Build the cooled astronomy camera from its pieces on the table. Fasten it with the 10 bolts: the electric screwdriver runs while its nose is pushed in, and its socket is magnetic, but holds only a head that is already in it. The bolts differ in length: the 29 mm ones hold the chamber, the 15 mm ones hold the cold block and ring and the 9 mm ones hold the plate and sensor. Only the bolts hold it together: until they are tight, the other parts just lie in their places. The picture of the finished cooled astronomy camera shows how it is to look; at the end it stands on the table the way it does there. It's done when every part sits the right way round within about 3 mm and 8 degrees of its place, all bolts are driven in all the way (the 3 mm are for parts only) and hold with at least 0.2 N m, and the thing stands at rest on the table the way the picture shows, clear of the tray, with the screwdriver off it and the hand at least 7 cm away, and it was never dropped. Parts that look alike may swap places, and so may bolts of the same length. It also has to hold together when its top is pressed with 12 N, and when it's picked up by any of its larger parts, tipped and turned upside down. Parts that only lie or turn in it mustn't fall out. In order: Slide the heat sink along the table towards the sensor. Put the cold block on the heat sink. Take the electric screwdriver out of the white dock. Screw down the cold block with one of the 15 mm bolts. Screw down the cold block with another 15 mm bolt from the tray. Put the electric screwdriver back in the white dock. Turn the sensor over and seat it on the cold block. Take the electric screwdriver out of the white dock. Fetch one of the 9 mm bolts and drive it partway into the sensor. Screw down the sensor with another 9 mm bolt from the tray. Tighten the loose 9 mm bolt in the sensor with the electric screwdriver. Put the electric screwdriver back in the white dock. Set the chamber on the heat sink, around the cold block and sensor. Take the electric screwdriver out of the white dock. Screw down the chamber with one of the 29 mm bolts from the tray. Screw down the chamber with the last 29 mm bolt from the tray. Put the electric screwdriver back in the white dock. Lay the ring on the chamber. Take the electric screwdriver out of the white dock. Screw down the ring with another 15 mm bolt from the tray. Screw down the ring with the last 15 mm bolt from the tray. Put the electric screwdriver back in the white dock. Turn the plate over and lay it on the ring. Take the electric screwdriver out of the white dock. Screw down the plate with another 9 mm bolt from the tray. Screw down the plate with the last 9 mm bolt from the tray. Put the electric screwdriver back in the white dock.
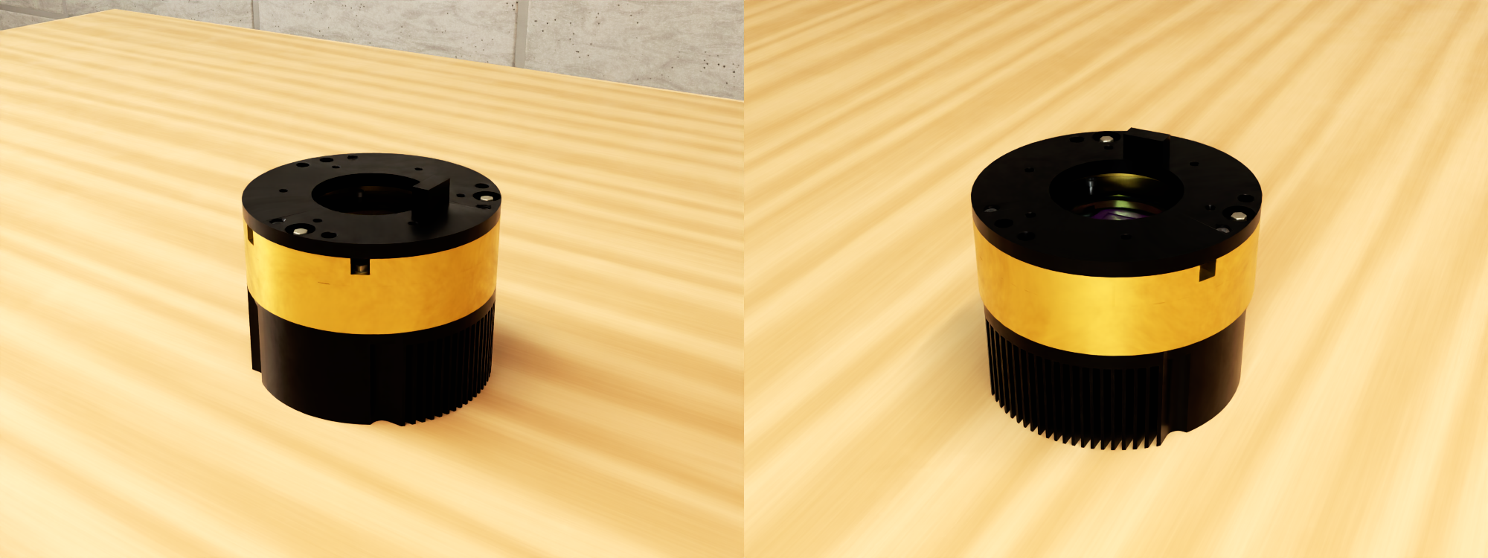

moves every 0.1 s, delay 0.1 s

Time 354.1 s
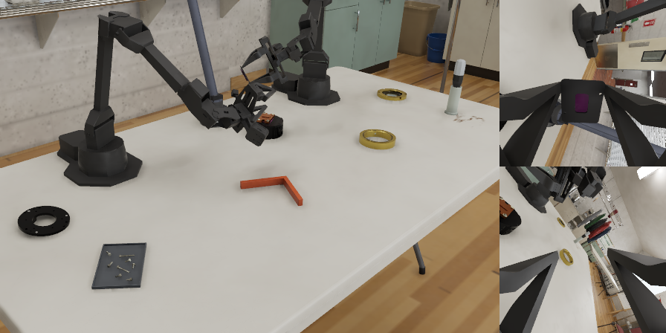C527 R518624599572498569537416459060 L499623644413543476456410500050

L541495428517467532500
L547496432514469532500
R501498498 L551496437511471531500
L553497442509473529500
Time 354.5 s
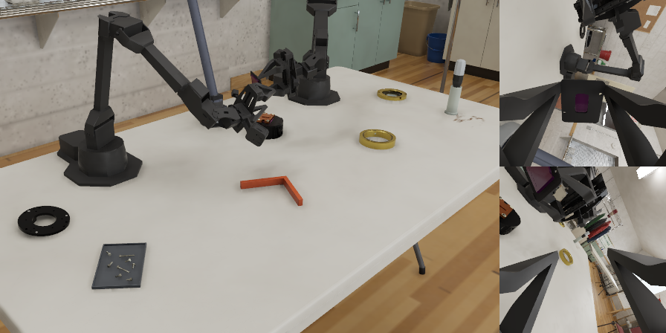C527 R518624598572498569537416459060 L510624623415521452493404472050

L552498450508475526500
L548499458506478522500
L539498469504483517500
L529497479502488512500
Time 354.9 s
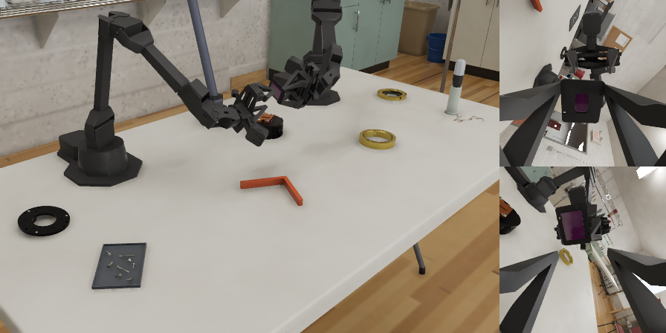C527 R518624598572498569537416459060 L525627609427506432526410464050

L518494487
hold
hold
hold
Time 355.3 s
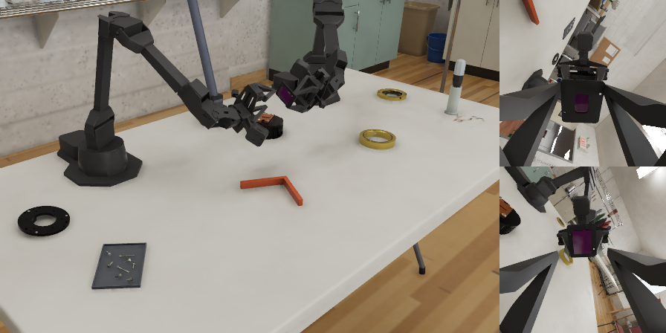C527 R518624598572498569537416459060 L531628605432502427535413464050

hold
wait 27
R502496500500501499486
R507495504500500498500
R511494508
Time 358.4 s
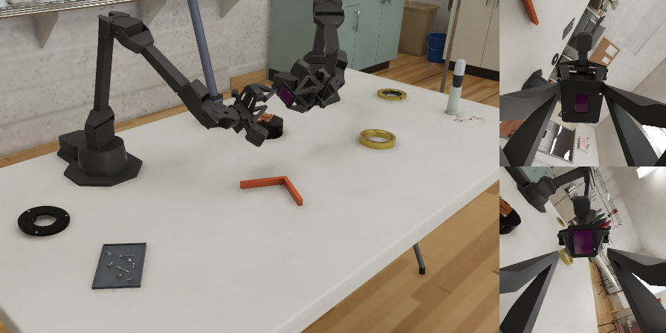C527 R518624598572498569537417459055 L531628605432502427535413464050

R516493513500500497500
R518493514
R519493515
R518494514501500497500
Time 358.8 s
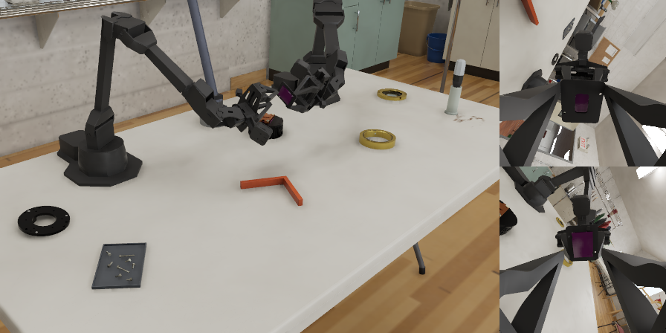C527 R521624601572498569537417459046 L531628605432502427535413464050

R514494511
R511494508
hold
hold
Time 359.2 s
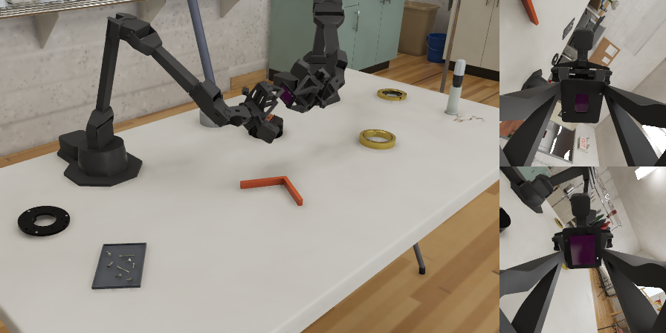C527 R525624605572497569536417458046 L531628605432502427535413464050

hold
hold
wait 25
R505494503
R507494505
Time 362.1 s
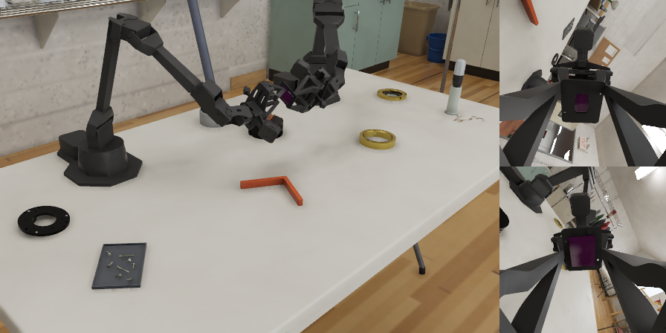C527 R526624606572496569536417458046 L531628605432502427535413464050

hold
R506493503
R504493501
hold
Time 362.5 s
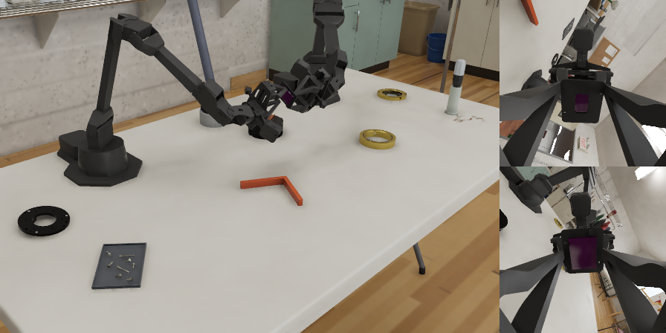C527 R527624607572496569536417458046 L531628605432502427535413464050

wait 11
R504493501
R505493502
hold
hold
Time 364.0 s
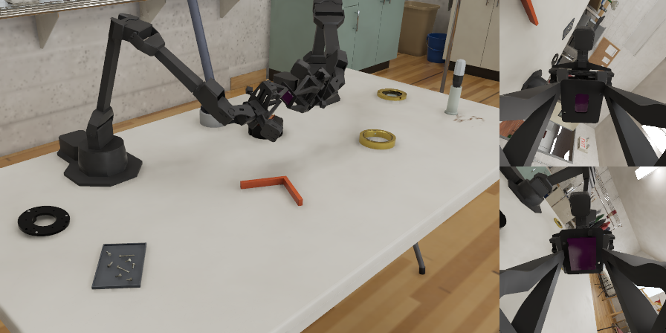C527 R528624607572496569536417458046 L531628605432502427535413465050

hold
R503493501
hold
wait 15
R502493500500500498460
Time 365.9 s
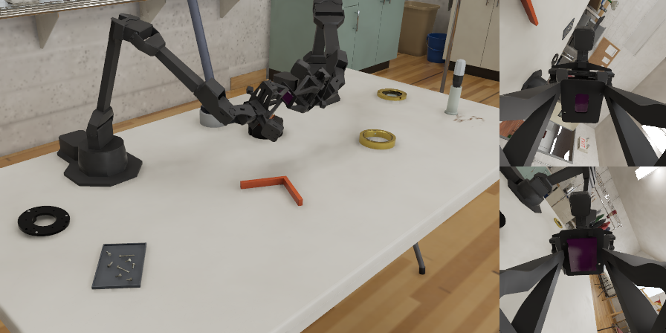C527 R528624607572496569536417458046 L531628605432502427535413465050

R502493500500500498460
R502493500500500498460
R502493500500500498466
hold
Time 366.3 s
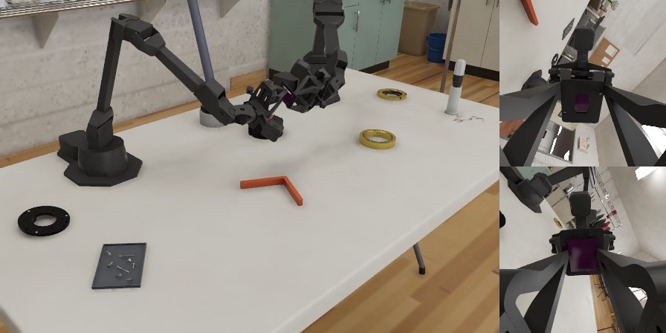C527 R528624607572496569536416458033 L531628605432502427535413465050

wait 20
L501491499498499501515
hold
hold
hold
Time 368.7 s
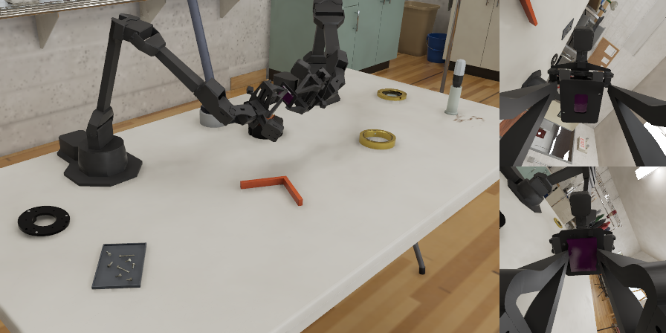C527 R528624607572496569536416458033 L531627605432502427536414465065

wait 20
L500491500
hold
hold
hold
hold
hold
hold
hold
hold
hold
hold
hold
hold
hold
hold
R498491499 L503487503497500500500
R491485497499499497500 L508480509495500500500
R486482497499497496500 L516475516494500500500
R482479502497493496500 L525472523493501499500
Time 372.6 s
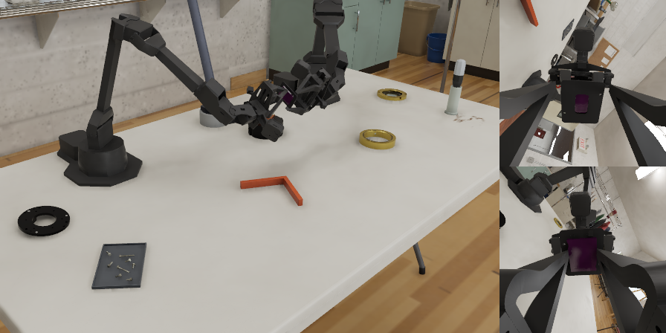C527 R528624607572497569536417459033 L532628605432502427536414464065

R482482514495487497500 L534466526491501495494
R484495532492480501500 L542463524488502491500
R483505548489473505500 L550463520487503486500
R478514560485467507500 L555464517486504482500
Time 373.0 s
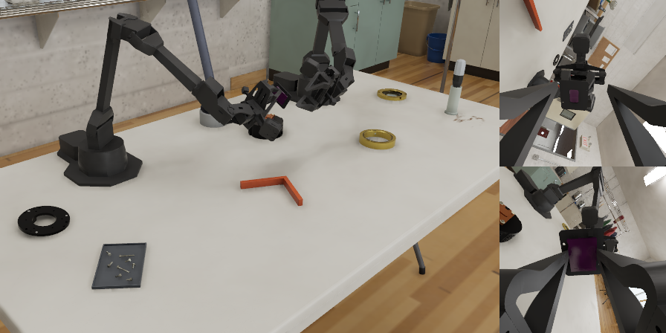C527 R523625610564501577542416466033 L540627611431502427532411467059

R473522562481465509500 L561468516487505478500
R470525558478464509500 L566469517487505475500
R470527552474465509500 L570472520489505473500
R469531547469466509500 L572475523491504473500
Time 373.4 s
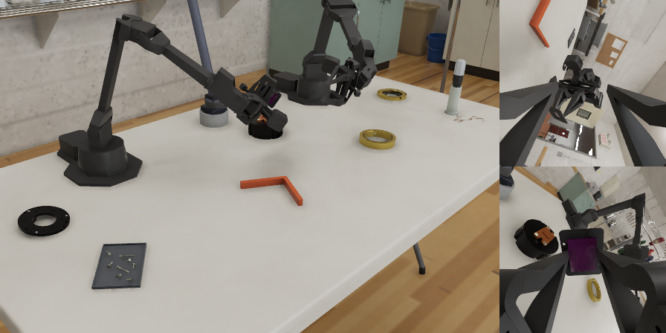C527 R515632628532522592558418499033 L558625616429511431512405472059

R470533540465468508500 L573478526493503473500
R474532531461471506500 L572480528495502473500
R481529521460475503500 L571482530497502473500
R490524512459479499500 L569483533499501474500
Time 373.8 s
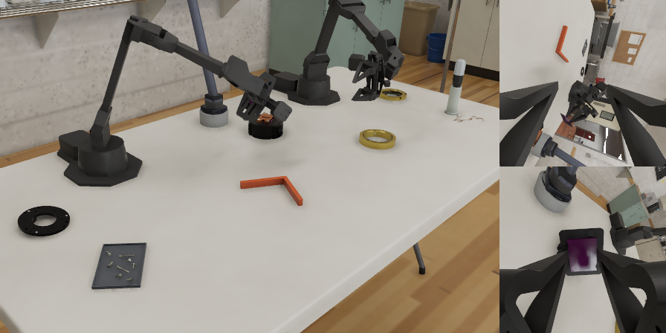C527 R506643641496556583559434547033 L580626623431528433486404475059

R499517506459483496500 L567484535501500475500
R508510503458487492500 L566485538502499476500
R515504501458491489500 L565485540503499476500
R520498500461494485500 L565484543504499477500
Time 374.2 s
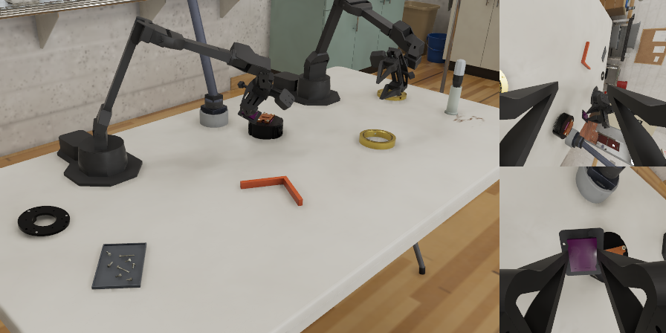C527 R503652643483586548547464581033 L601628633439547436463412470059

R522494501467496484500 L563483544506498478500
R520493502475498485500 L559483544506497480500
R516495503483499488500 L556483545507497481500
R509499502490499492500 L555482548508496481500
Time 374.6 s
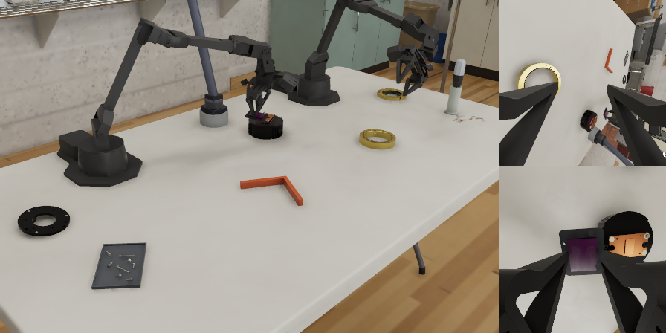C527 R509653643495599511540492591033 L621631646451565441448424461059

R505501501 L555481552509496481500
L555480555509495481500
L553479557510494482500
R501497501500500499500 L550477559511494483500
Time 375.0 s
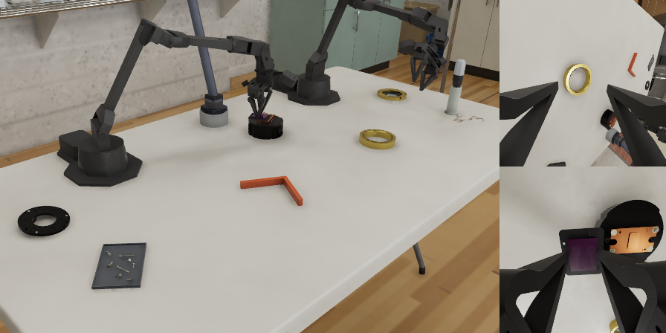C527 R511654643500600502539498592033 L638632661464578449439439449059

L547475560511493483500
L543473561512493484500
L540471563512492484500
L539471565513492485500
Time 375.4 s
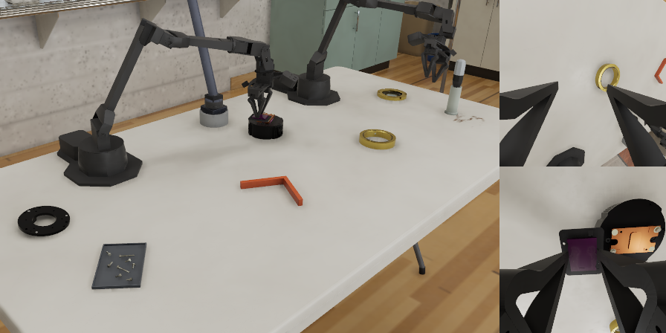C527 R511654643500600502539498592033 L653632679478589460436456437059

L537470567513491485500
L535469568514491486500
L531466567514490487500
L528464565513490488500
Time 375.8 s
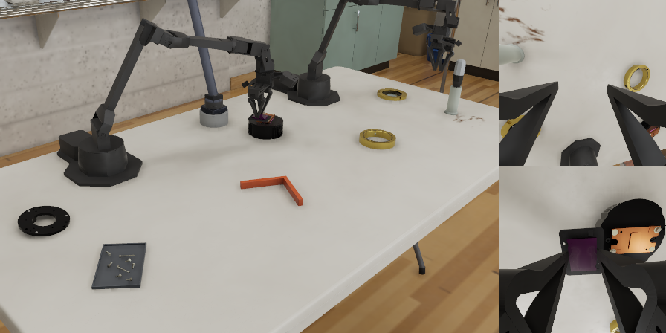C527 R511654643500600502539498592033 L665630699491596474438474425059

L526469560513490490500
L527480553512490492500
L529494540511492494500
L532508522508494496500
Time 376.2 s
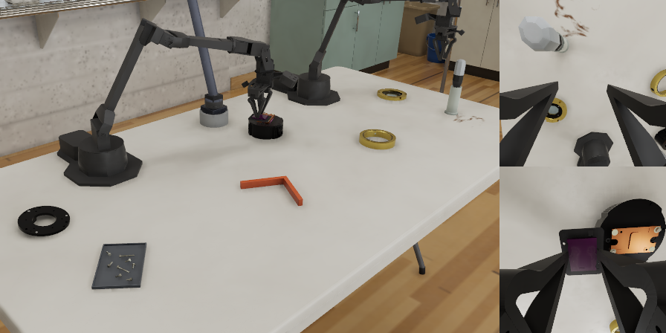C527 R511654643500600502539498592033 L673625718500599489445491417059

L531514507505496497500
L525512499503498498500
L519506497
hold
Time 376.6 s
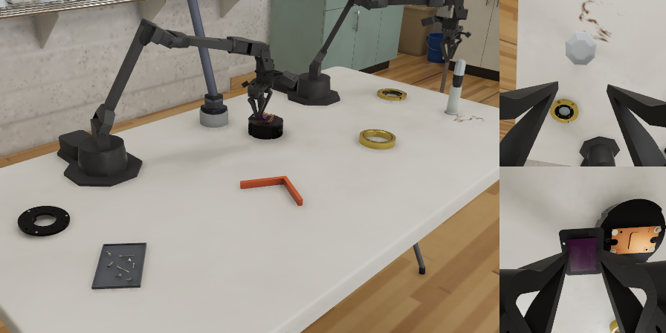C527 R511654643500600502539498592033 L682629723502600497449499414059

hold
hold
hold
hold
hold
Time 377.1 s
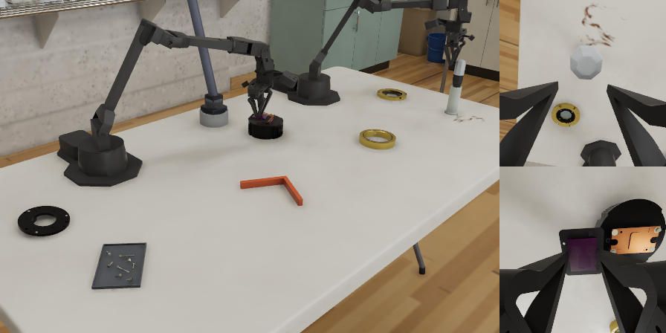C527 R511655643500600502539498592033 L684631723503600498449499414059

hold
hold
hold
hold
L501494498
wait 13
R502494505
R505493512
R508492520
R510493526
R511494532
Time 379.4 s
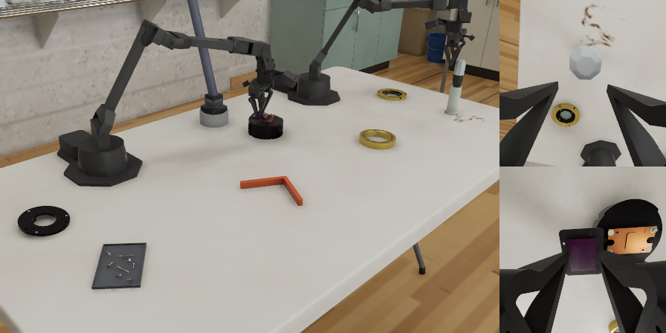C527 R511654645500600502539498592033 L684631723503600498449499414059

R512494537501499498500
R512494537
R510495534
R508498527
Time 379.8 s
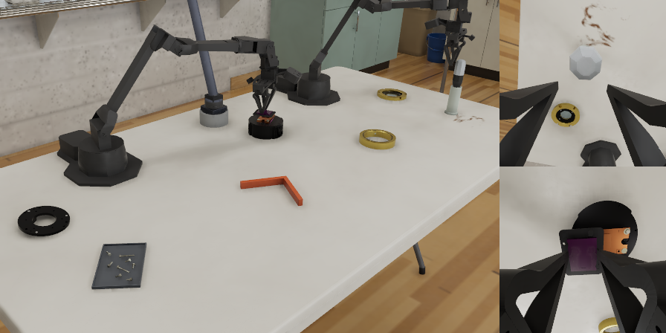C527 R515655655500600502539498592026 L684631723503600498449499414059

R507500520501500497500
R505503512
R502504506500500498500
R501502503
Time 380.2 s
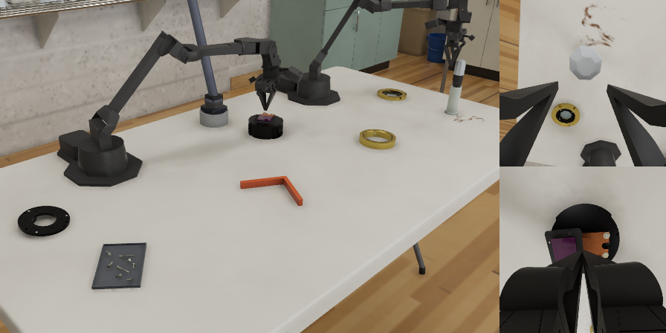C527 R516657661500600502538498592000 L684631723503600498449499414059

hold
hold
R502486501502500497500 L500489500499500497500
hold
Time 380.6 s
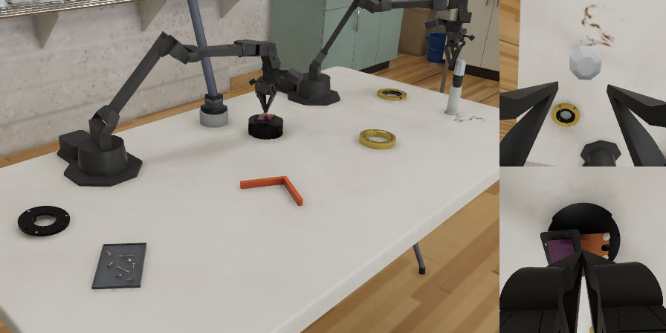C527 R516658661501600501538498592000 L684631723503600498449499414059

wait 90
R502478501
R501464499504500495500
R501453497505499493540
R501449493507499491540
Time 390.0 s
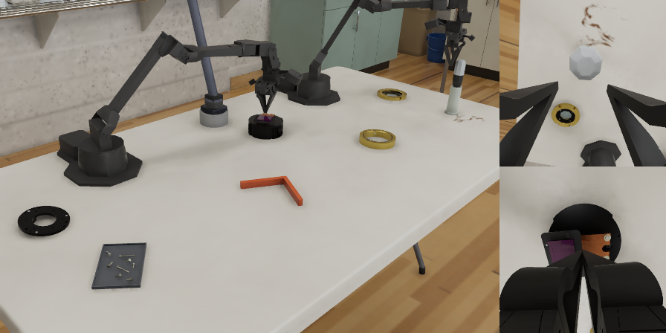C527 R516658661500600502538498592000 L684631723503600498449499414059

R500451488509498490540
R499459485509498490540
R499466484509498490535
R499469486507498491500
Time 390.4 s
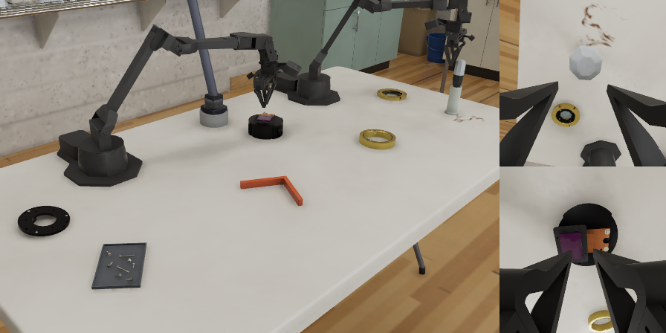C527 R515651658505600507536491593030 L684631723503600498449499414059

R499472490506499492500
hold
hold
hold
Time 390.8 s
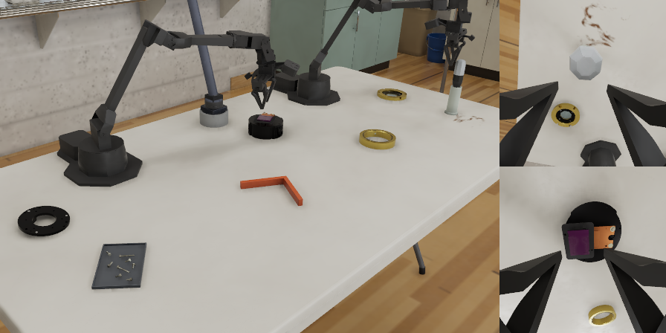C527 R515650655509599511534487593052 L684631723503600498449499414059

hold
hold
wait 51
R502477500503500495494
R502487499502500497500
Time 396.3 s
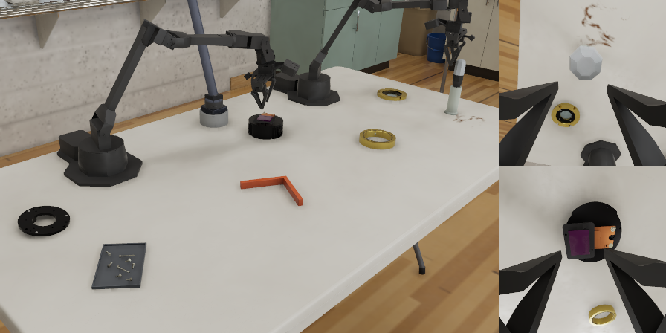C527 R515650655509599511534487593052 L684631723503600498449499414059

R502501499500501499500
R501511499499501501500
R500518499498500502500
R499519500
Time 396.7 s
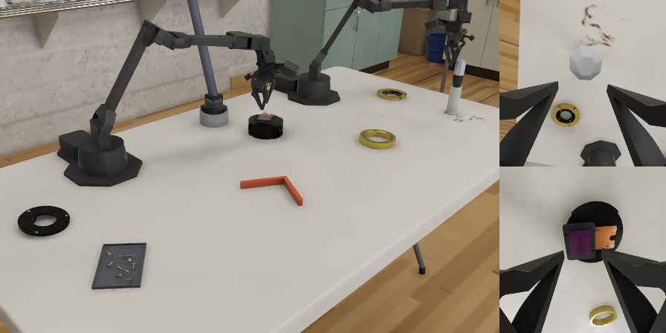C527 R515652655508599511535487593046 L684631723503600498449499414059

R499514501
R500507501
hold
hold
